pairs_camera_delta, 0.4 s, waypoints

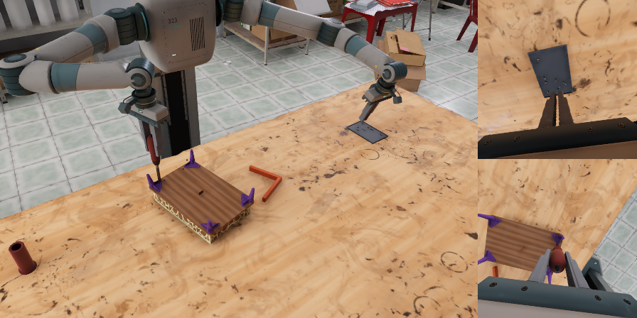R -267 -31 1206, 1 78 62, -80 -37 47, 35. L 531 -178 1627, -17 56 81, -86 31 -40, 6. Base. Camera 1684, 0 -79 -62

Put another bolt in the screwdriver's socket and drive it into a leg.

R: position x=-1 y=+2 z=+1 rotation rx=+0.1 ry=+0.0 rz=+0.0 grip=-35 | L: position x=+0 y=+0 z=+0 grip=+1 | base forward=+0 left=+0 turn_left=+0.0
